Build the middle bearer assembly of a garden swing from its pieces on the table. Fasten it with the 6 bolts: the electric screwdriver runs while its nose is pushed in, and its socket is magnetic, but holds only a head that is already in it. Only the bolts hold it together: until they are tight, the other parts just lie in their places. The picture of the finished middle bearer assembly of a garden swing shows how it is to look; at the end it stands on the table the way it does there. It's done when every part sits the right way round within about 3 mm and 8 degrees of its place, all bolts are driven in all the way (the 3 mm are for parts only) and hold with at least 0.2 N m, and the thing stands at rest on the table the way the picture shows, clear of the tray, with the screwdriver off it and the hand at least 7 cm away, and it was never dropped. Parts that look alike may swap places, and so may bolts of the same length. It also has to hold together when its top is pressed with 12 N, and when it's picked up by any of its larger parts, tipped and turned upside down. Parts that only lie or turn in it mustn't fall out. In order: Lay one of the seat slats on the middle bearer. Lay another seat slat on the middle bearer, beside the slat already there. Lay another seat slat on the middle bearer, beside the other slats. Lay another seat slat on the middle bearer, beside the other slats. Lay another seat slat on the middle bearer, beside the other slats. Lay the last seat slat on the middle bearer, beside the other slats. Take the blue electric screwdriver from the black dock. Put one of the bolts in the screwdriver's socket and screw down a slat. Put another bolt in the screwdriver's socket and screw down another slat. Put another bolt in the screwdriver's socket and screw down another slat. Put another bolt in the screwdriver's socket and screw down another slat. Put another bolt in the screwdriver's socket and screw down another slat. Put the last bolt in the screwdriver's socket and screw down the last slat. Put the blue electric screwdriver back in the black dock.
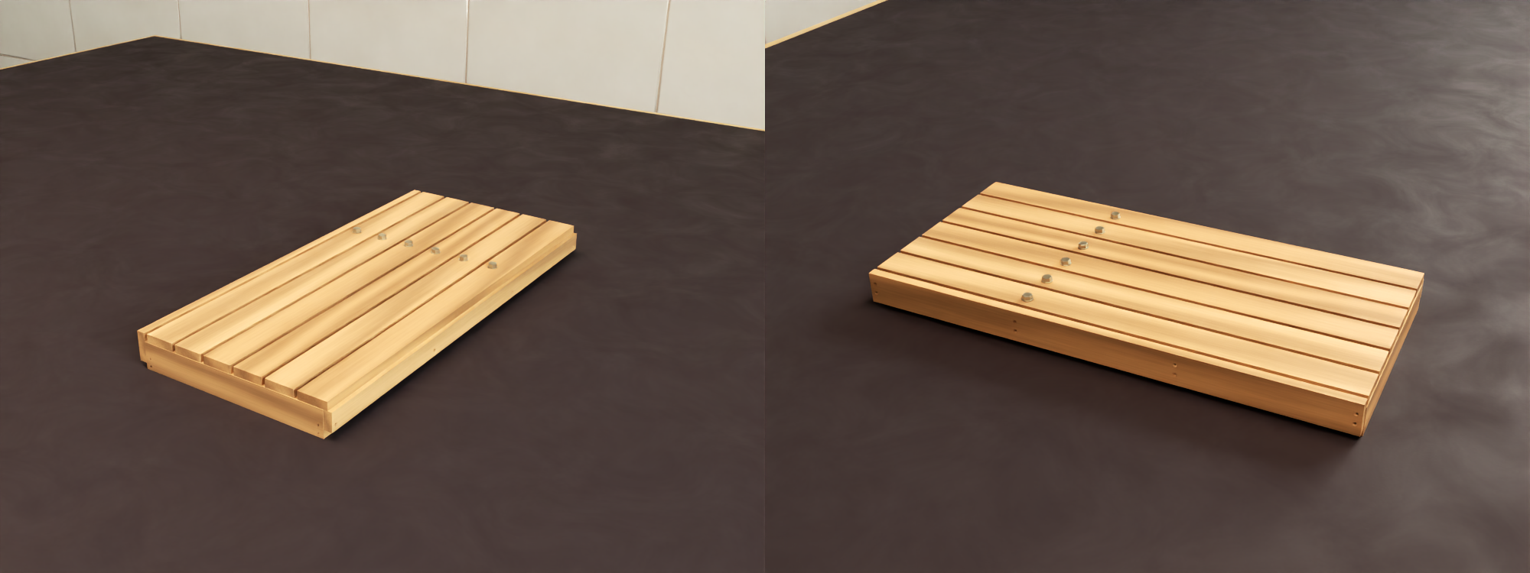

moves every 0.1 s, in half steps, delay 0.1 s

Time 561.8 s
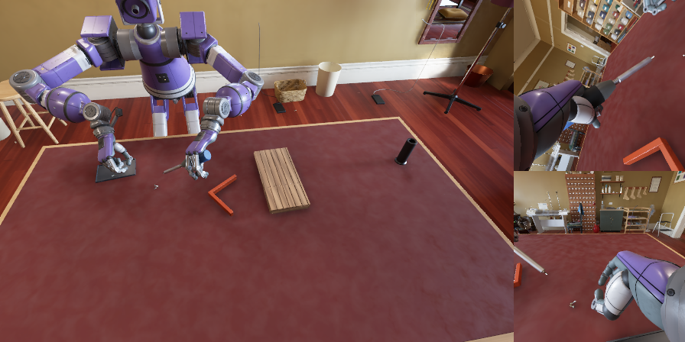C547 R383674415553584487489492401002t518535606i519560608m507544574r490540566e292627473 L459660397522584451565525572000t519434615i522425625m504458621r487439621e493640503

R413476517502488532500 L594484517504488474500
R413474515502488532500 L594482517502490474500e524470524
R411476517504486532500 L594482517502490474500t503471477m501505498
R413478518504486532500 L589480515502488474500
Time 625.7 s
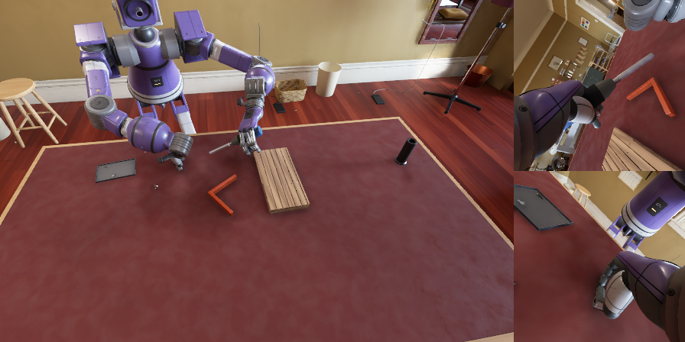C547 R419700441500600500448500585000t518540604i519556605m507544571r490541563e369633441 L498656422528585456545529585000t519433614i522426625m505458621r487439621e503637535

Rt500501500m500500497
Rt500502500i500498501m500500497r500500497
Ri500498501m500500497
R502506498500500498500m500500497r500501497 Lm500507496
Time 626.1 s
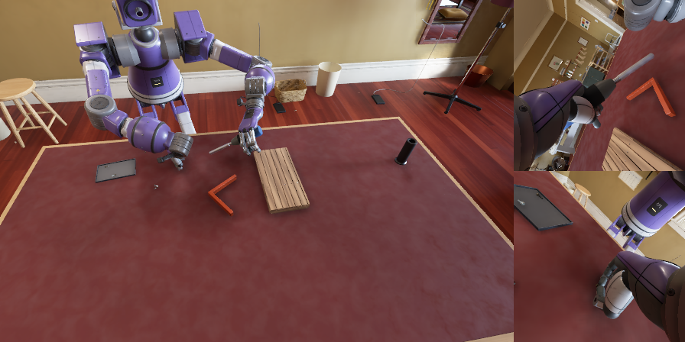C547 R419700441500600500448500585000t518541604i519555605m507544567r490541560e369633441 L498656422528585456545529585000t519433614i522426625m505458621r487439621e503637535

Rt500501500i500499501m500500497
Rm500501498
R500504498t500503499i500497500r499501499
R502502500m500501499
Rr500501499
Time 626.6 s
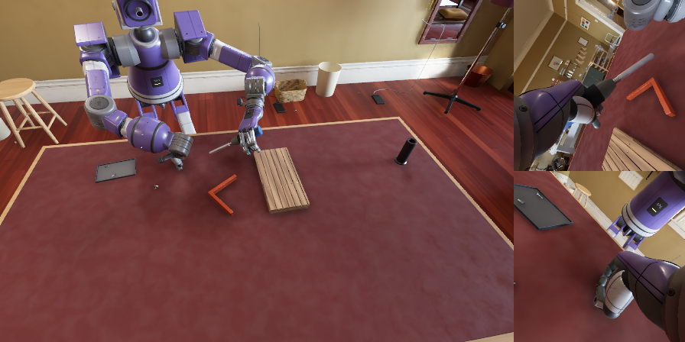C547 R419700441501600500448500585000t518541605i519555605m507545564r490542557e368633440 L498656422528585456545529585000t519433614i522426625m505458621r487439621e503637535

Rt501504498i501496500
hold
hold
R500502498t500504498i500496499
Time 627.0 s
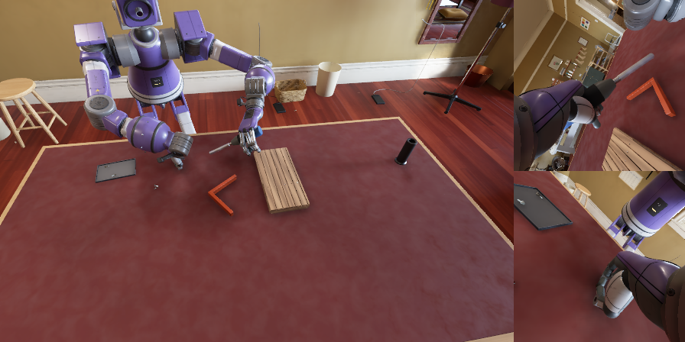C547 R419700442501600500448501585000t518541605i520555606m507545563r490543556e368633440 L498656422528585456545529585000t519433614i522426625m505458621r487439621e503637535

R500500498
R502496498e502490498
R502492498i501496498
R500486500t500502499i500498499
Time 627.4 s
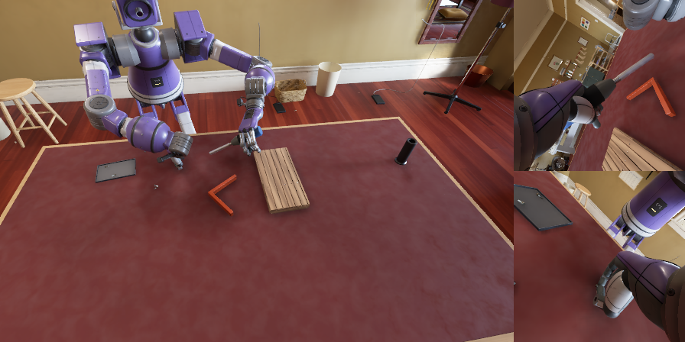C547 R419699441501600500448501585000t518541605i519554607m507545563r490543556e368632440 L498656422528585456545529585000t519433614i522426625m505458621r487439621e503637535

R500480500i500497499m500499501r500500501
R500476498t500503499
R500478498t501504498i501496498m500500501
R500486500t501505498i501495498m500501500
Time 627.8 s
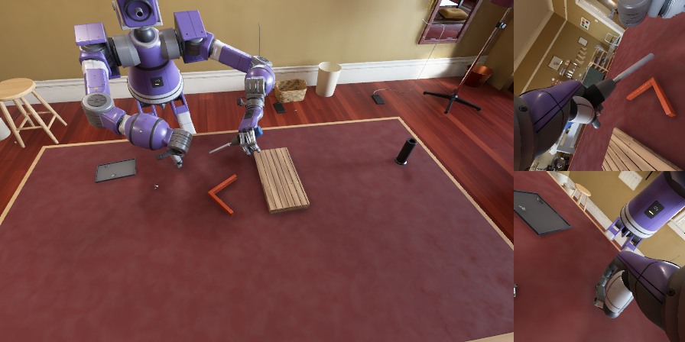C547 R420695441501600500448501585000t518541605i519554607m507544564r490543557e368630440 L498656422528585456545529585000t519433614i522426625m505458621r487439621e503637535

Ri501495497m500501499r500500499
hold
hold
hold
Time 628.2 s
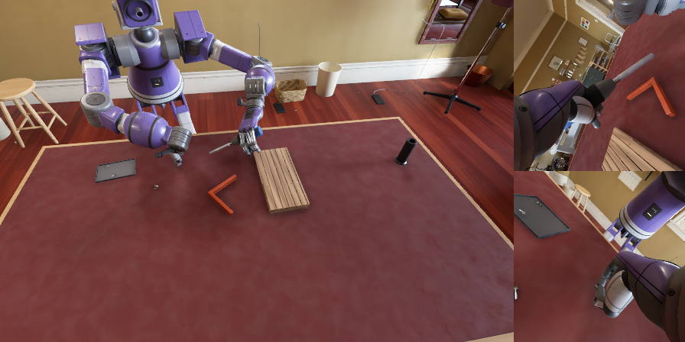C547 R420693441501600500448501585000t518541605i519554607m507545563r490543556e368629439 L498656422528585456545529585000t519433614i522426625m505458621r487439621e503637535

hold
R498496500500504500500
R498488498500512500500
R500486496500522500500
R500490494500530500500
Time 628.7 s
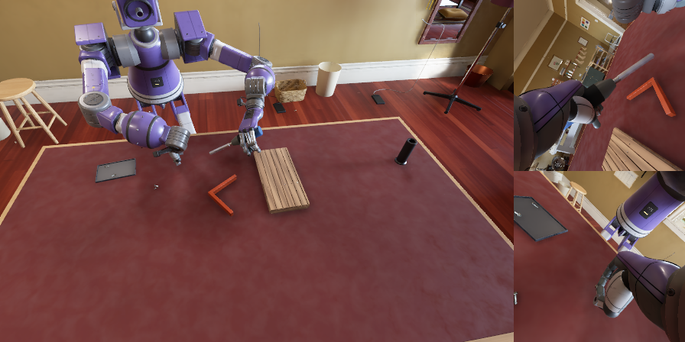C547 R419692441501600500454501589000t518541605i519554607m507545563r490543556e366628439 L498656422528585456545529585000t519433614i522426625m505458621r487439621e503637535

R497494492500536500500 Lt503474479
R495496492500538500500e471496490 Lm500506497
R497498492500538500500
R499498492500538500500
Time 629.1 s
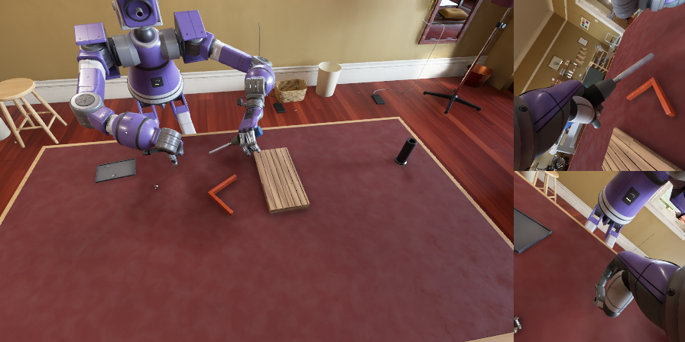C547 R419691439501600499479501598000t518541605i519554607m507545563r490543556e361628437 L498656422528585456545529585000t519433614i522426625m505458621r487439621e503637535

R497498492500536500500
R497498490500536500500
R499498490502538498500
R499498492500538498500
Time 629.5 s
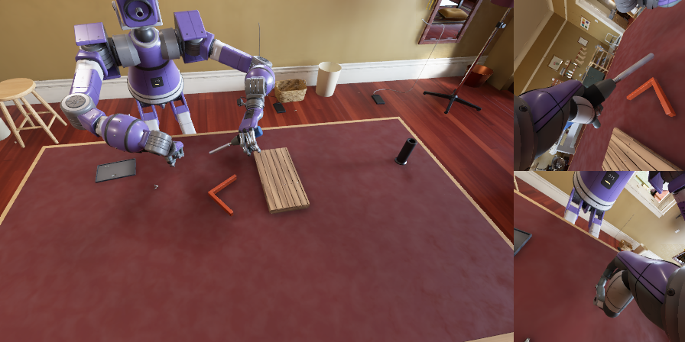C547 R419690437500600499508501600000t518541605i519554607m507545563r490543556e354629436 L498656422528585456545529585000t519433614i522426625m505458621r487439621e503637535

R497498492500536500500e466494495
R498496494500536500500
R498496494500536500500
R497496492500538500500
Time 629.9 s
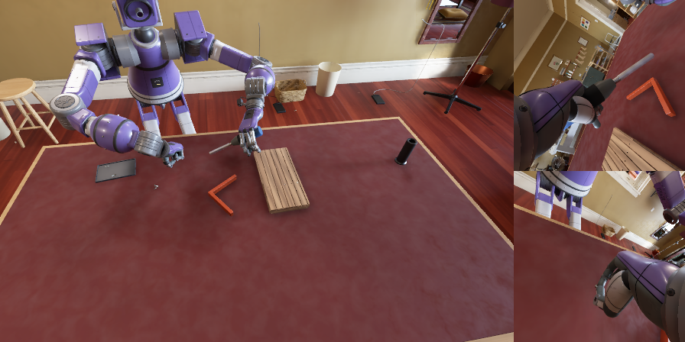C547 R418689435500600499536501593000t518541605i519554607m507545563r490543556e346628435 L498656422528585456545529585000t519433614i522426625m505458621r487439621e503637535

R497498492500538498500
R495498492500536498500
R495498492502538500500e466492501
R498496494500538500500t500504498
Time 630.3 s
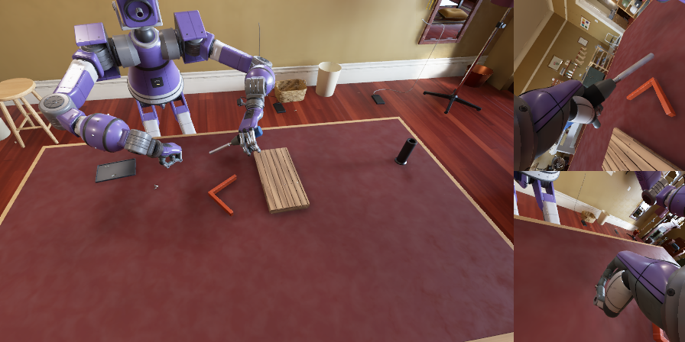C547 R418689434500600499561501579000t518541605i519554607m507545563r490543556e338629435 L498656422528585456545529585000t519433614i522426625m505458621r487439621e503637535

R498496494500536500500i501495496
R497498492500536500500
R499496492500536498500
R500496494500538498500
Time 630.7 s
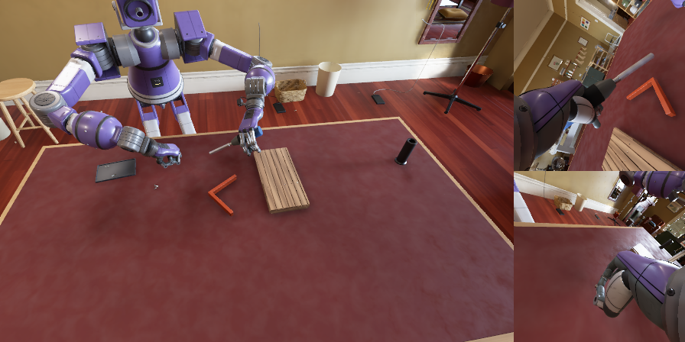C547 R417688432500600499581501558000t518541605i519554607m507545563r490543556e331627435 L498656422528585456545529585000t519433614i522426625m505458621r487439621e503637535

R497496492500538500500e474484502 Lt502474479
R497498492500536500500
R500498494500538500500
R499496492500538500500
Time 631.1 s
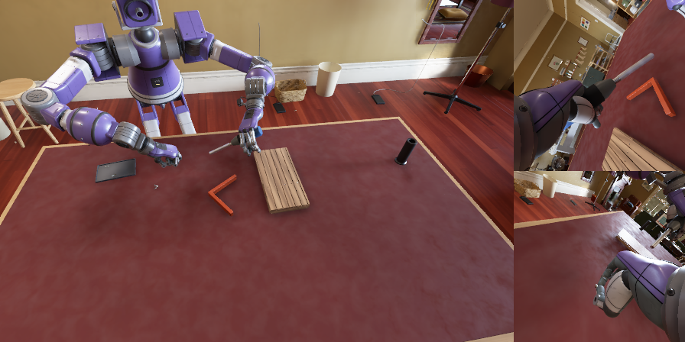C547 R417688430499600499594501533000t518541605i519554607m507545563r490543556e326624436 L498656422528585456545529585000t519433614i522426625m505458621r487439621e503637535

R497496492500536500500
R497498492500538500500
R499498492500538500500e490482501
R499496492500538498500
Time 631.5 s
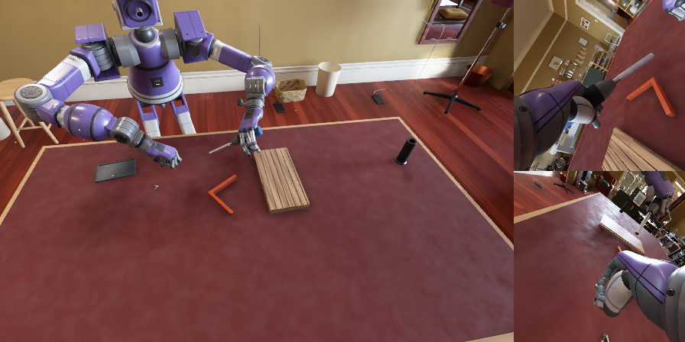C547 R417687429499600500600501505000t518541605i519554607m507545563r490543556e322621436 L498656422528585456545529585000t519433614i522426625m505458621r487439621e503637535

R499496492500538500500i501494496
R497498492500538500500
R499496492500538500500
R498496494500538500500t500504499
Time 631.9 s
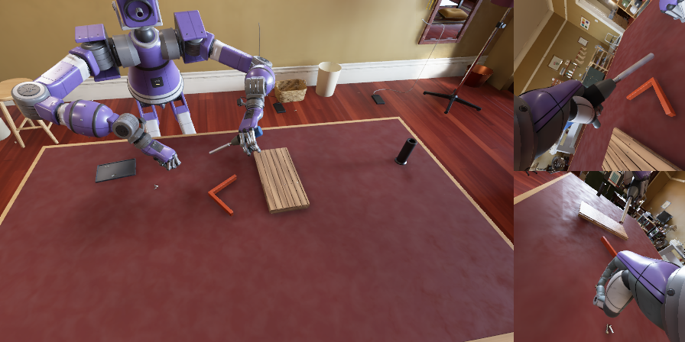C547 R417686427500600500597500476000t518541605i519554607m507545563r490543556e321619436 L498656422528585456545529585000t519433614i522426625m505458621r487439621e503637535

R500498494500536500500
R499498492500536500500
R499498492500538500500
R499496492500538500500t500501500i501497498e512502497
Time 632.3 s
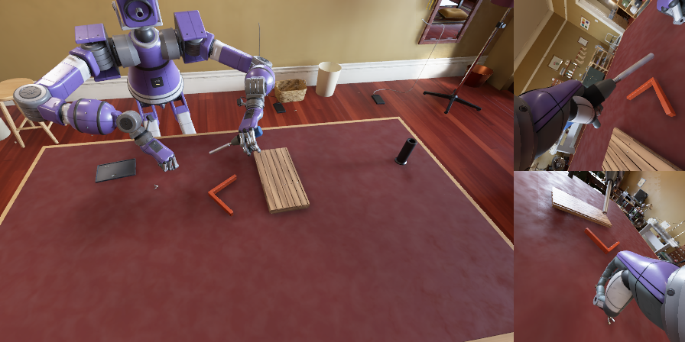C547 R416686425500600500587500450000t518542606i519554607m507545563r490543556e321622437 L498656422528585456545529585000t519433614i522426625m505458621r487439621e503637535

R497496492500538500500m500499502r500499502
R497498492500538500500m500499503
R498498494500536500500t500502499i501496497
R499496492500536498500t500503499i501495496m500500501
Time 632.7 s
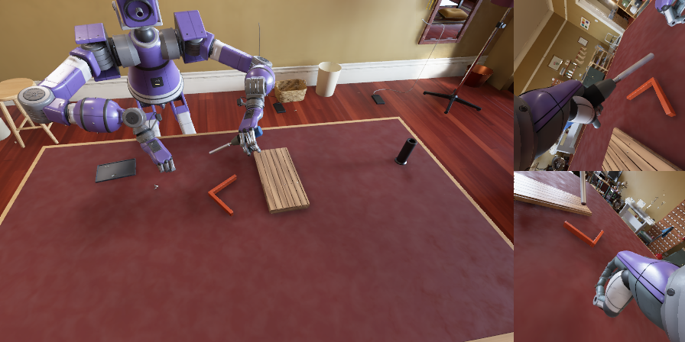C547 R416685423500600500568500427000t518541606i519554607m507544565r490542558e324623436 L498656422528585456545529585000t519433614i522426625m505458621r487439621e503637535

R499494490501532490500t500504499i501494496m500500499r500500499
R499492488503528480500t500504498m500500498r500501499
R497492484502524474500m500501498r500501498e475512508
R497494482504522470500m500501498
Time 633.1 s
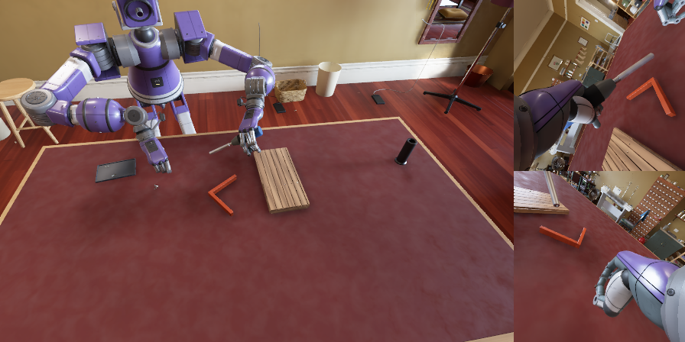C547 R416684421511599501549496413000t518542606i520554607m507544564r490543557e324626436 L498656422528585456545529585000t519433614i522426625m505458621r487439621e503637535

R497494484506522469500
R497494484506520469500
R497494482506520469500i501493495
R497494480508520469500
